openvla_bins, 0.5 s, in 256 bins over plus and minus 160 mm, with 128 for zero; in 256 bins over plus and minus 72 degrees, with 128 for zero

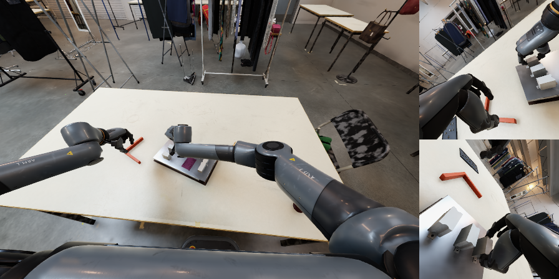R -182 5 779, 11 36 92, -80 -52 30, 17, tips 16 22 123, 25 66 125, 6 45 63, -14 43 56. L -382 31 650, 0 64 77, -4 77 -64, 20, tips 17 -21 124, 26 -71 125, 6 -44 75, -13 -40 67. Base. Camera 665, 0 -64 -77

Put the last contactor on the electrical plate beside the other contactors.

129 127 127 128 128 128 6 128 128 128 128 128 128 128 128 128 128 128 128 128 128 128 128 128 128 53 128 128 128 128 128 128 128 128 128 128 128 128 128 128 128
